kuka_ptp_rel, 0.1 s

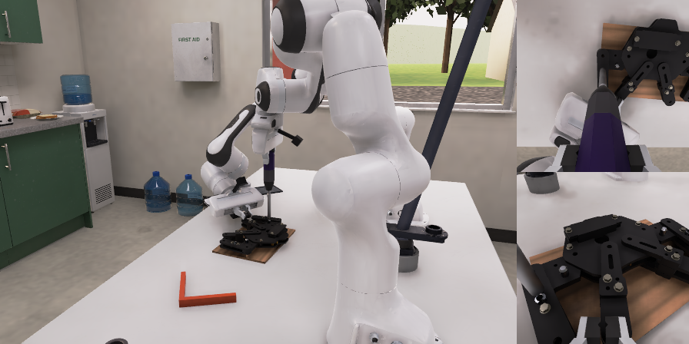R joints -19 57 37 103 19 77 40, 490 -98 48, -76 54 -37, 58 82 0, 4. L joints 33 15 22 114 -9 51 59, 419 -125 242, 2 0 -100, 0 100 0, 34. Camera 17 1080 545, 33 -91 -26, -94 -34 -1

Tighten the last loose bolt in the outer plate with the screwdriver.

R: PTP_REL {A1 0.05, A2 0.09, A3 -0.03, A4 -0.10, A5 -0.02, A6 -0.01, A7 0.00}
R: GRIP(6.7)
L: GRIP(23.9)
